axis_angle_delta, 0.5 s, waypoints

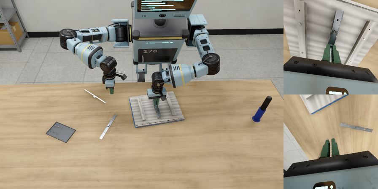R 416 -304 913, 0 0 -100, 100 -2 0, 7. L 436 -31 812, 0 0 -100, 15 -99 0, 7. Base. Camera 1347 -164 1871, -68 3 -73, 4 100 0

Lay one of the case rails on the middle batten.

right position: 0.0 0.1 0.0; gripper: 0.8
left position: 0.0 0.0 -0.5; rotation: -0.60 -0.78 0.17 0.2; gripper: 0.0
base: 0.0 0.0 0.0
